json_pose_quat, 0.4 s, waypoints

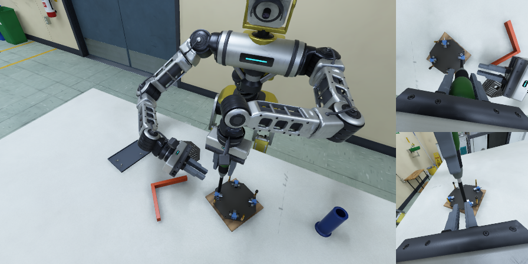R 459 -74 92, 5 92 -38, 100 -5 0, 13. L 470 -9 166, 1 0 -100, -17 -99 0, 36. Base. Camera 856 24 658, -70 -21 -68, -32 95 4
{"right": {"position": [0.459, -0.074, 0.092], "rotation": [0.383, -0.603, -0.572, -0.403], "gripper": 0.013}, "left": {"position": [0.470, -0.009, 0.166], "rotation": [0.001, 0.996, -0.085, 0.005], "gripper": 0.036}, "base": [0.000, 0.000, 0.000]}

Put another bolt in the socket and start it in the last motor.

{"left": {"position": [0.470, -0.009, 0.162], "gripper": 0.026}}
